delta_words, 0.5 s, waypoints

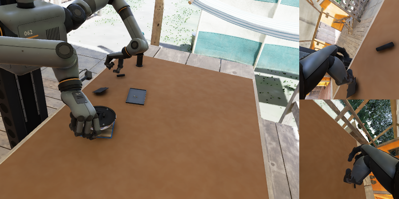R -149 499 532, -12 96 -24, 74 -8 -67, 13, tips 17 26 108, 26 67 109, 6 43 75, -13 40 67. L -154 635 1226, -30 91 -27, 84 12 -54, 13, tips 17 -26 107, 26 -67 109, 6 -44 75, -13 -40 67. Base. Camera 1478, 6 55 83, 99 -10 0

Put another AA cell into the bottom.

Rt499500500i500500500m500500499r500500500 L left 37 down 52 away 60 tipaway 4 cw 20 tipright 8 open 1t500500500i500501500m500500500r500500500 B500500500
